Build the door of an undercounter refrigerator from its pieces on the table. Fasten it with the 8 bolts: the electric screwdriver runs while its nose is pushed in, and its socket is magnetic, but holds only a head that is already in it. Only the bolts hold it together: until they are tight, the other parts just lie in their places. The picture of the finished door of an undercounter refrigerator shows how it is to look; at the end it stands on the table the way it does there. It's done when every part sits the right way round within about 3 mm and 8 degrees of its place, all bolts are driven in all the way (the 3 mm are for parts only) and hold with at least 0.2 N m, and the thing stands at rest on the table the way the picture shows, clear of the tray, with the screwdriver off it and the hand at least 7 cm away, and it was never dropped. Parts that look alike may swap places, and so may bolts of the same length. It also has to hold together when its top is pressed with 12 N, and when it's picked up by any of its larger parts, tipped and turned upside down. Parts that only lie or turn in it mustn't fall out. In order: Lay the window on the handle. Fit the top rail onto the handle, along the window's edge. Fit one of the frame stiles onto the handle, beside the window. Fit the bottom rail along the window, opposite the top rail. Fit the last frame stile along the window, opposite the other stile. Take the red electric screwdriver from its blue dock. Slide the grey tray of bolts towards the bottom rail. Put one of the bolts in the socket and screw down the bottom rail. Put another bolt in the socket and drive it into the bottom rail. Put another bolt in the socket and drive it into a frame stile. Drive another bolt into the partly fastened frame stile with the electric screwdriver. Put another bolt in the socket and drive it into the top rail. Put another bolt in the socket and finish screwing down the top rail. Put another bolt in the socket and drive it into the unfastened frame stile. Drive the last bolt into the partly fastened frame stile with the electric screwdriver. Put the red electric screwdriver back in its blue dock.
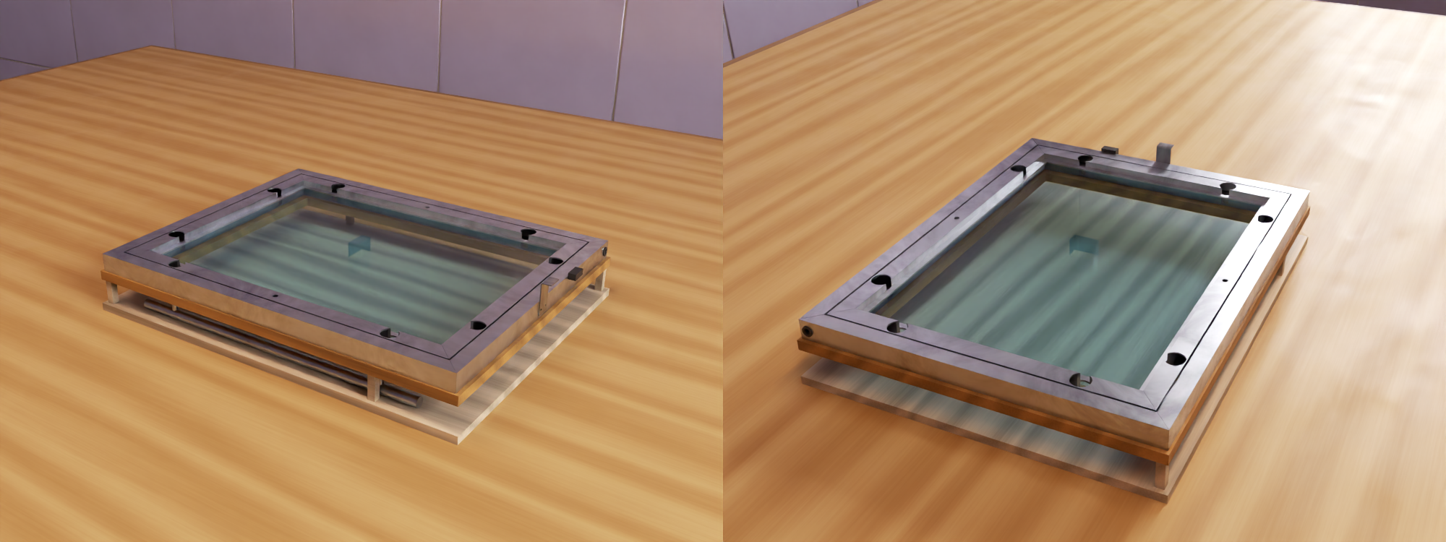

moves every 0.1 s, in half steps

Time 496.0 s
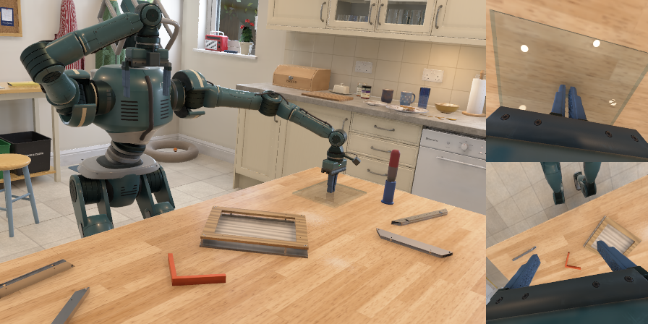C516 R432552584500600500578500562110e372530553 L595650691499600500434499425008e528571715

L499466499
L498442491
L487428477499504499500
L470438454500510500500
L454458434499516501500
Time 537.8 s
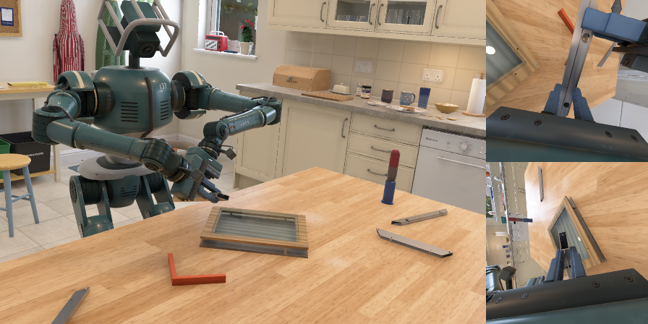C516 R487610547568560542474573437014e378569546 L468618565474573437433440457024e525569660

hold
hold
hold
hold
R500500500500502500500
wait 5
R501500501500500500516
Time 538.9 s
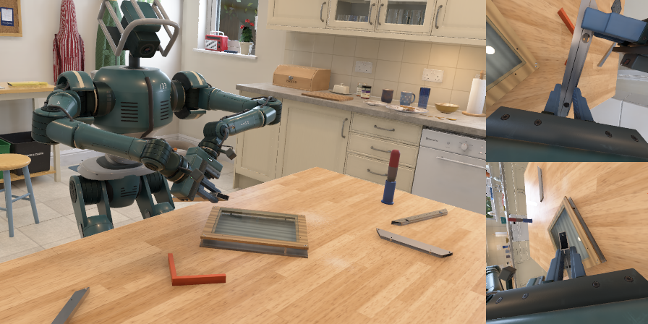C516 R487610547568560542474573437014e378569546 L468618565474573437433439457023e525569660

hold
hold
hold
hold
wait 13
R499500499
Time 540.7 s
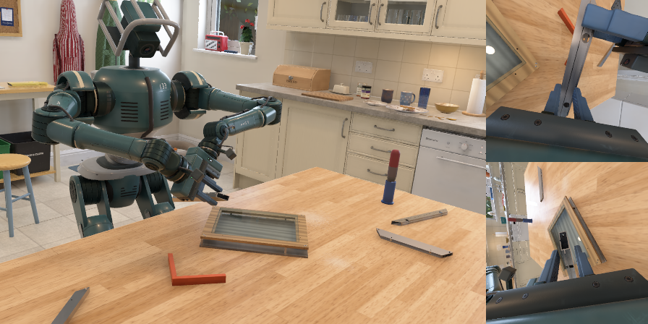C516 R487610547568560542474573437030e378569546 L468618565474573437433439457023e525569660

R495494494
R488488489
R474476483
R460470479499500501500 L501498501
R447470480497500505500 L504492507
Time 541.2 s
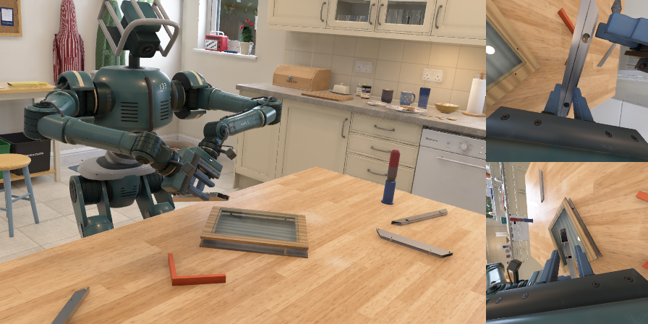C516 R480605543568561541473572436030e374567545 L468617565474573437433439457023e525569660

R436480485495500510500 L508486515501500499500
R422490494491500516500 L527484521504506496500
R408500502487500522500 L548486527509512492500
R400504508484500525500 L575496527512518487500
R400510511484500525500 L589508525517524483500
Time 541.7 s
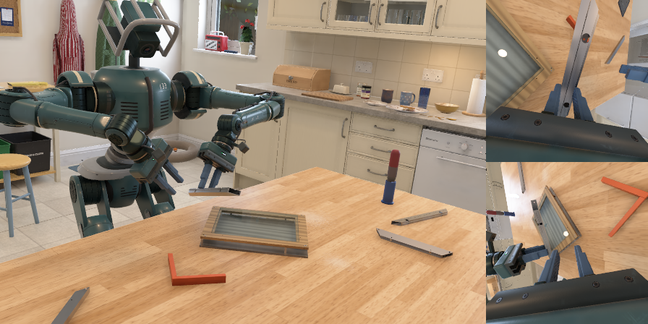C516 R458604543556576533462560429030e357559545 L480615571474580445425448460023e528565667

R400512511484500527500 L598512523518526481500e507486520
R400512508484500527500 L600514526520526480500
R399510510484498527500 L602516527520526480500
R399512512486498526500 L603520526521526481500
R400510511486500526500 L602516525518526481500
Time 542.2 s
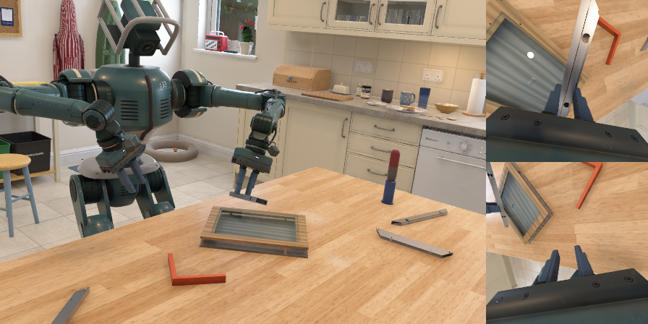C516 R432607546537590522450539422030e339553549 L507619577478591466409468473023e529564670

R399510510484500527500 L601514523518526481500
R398510508484500527500 L603514523520526480500
R399510507484500527500 L603514523520526480500e492490475
R399508507484500527500 L603514523518526478500
R402508507486498526500 L603512523518526478500
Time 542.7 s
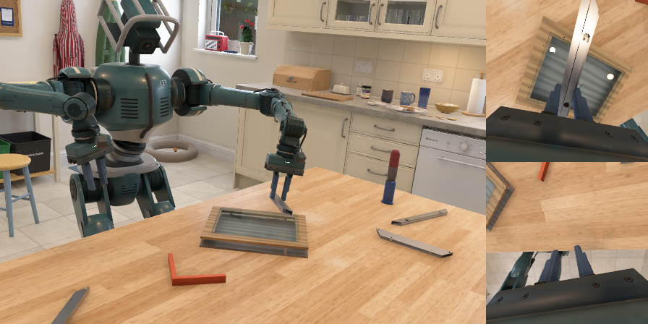C516 R405609548514599508443514419030e324553556 L534623583489598487401487492023e527563666

R410508505486498523500 L598516523518526481500
R422506505489500521500e462524526 L594516521517524483500
R443504505492500515500 L571526517514518485500e488508471
R463502503494500511500 L547536511508512488500
R483498502 L524542506505508493500
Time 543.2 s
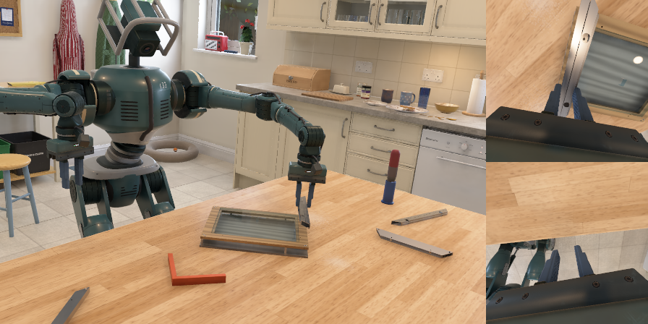C516 R389610549501600499443500418030e315558562 L553630588500600499400500507023e524565658

R496500501500500503500 L508550503
R500500500 L503542500
L500532500
L499516499499500499500
hold
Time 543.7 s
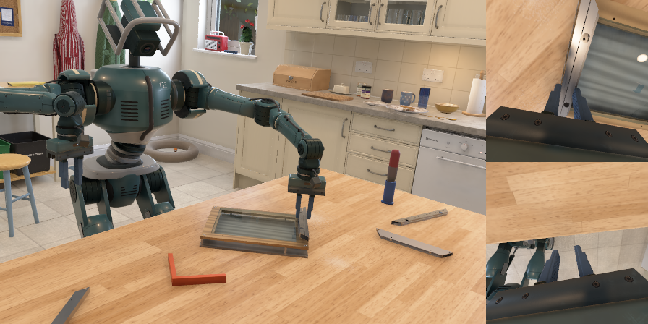C516 R389610550500600499443500418030e315558562 L553638588500600500400500509023e523570656

hold
hold
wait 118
L503506500
L504512499501500501500
L504514499
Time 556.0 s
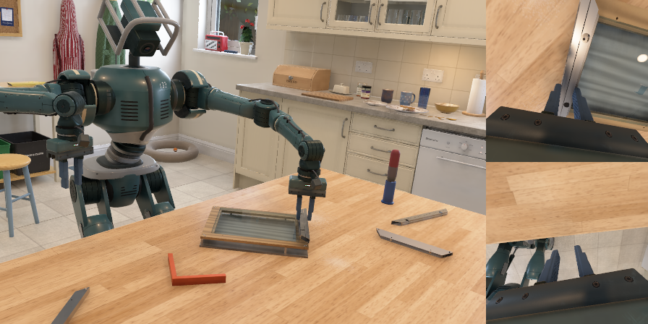C516 R389610550500600499443500418030e315558562 L554639588500600500400500508023e522570655

L501512499
L500508500
L497506500
L496504501
L494502502
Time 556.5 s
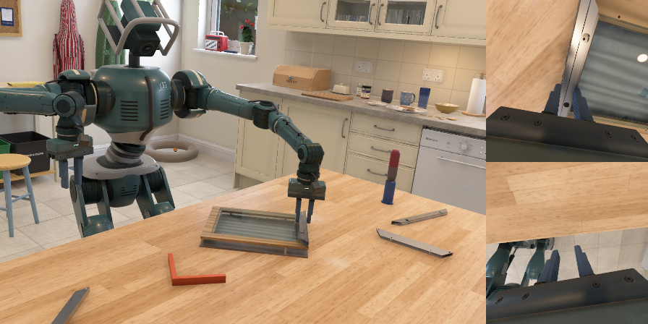C516 R389610550500600499443500418030e315558562 L553641588500600500400500508023e522572655

L494500500
L494498500
L494498500
L493498501
L494500500
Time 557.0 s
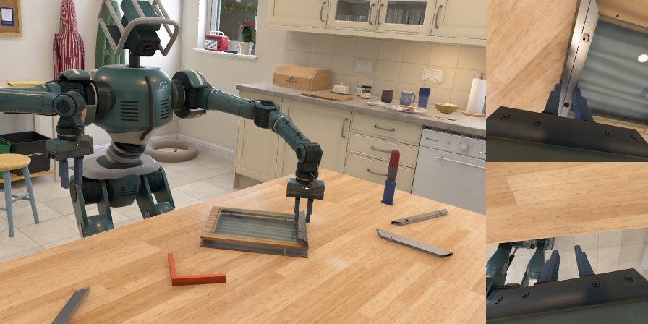C516 R389610550500600499443500418030e315558562 L552641588500600500400500508023e522571656

hold
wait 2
L500502500
L501502499
L503502500
L503502500
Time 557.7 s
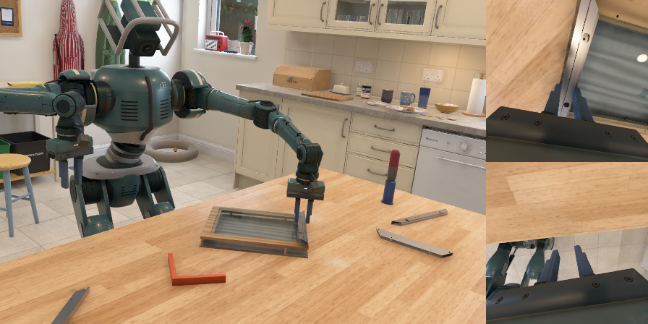C516 R389610550500600499443500418030e315558562 L552641588500600500400500509023e522572655

L500502500
hold
L499500499
hold
L501502499
hold
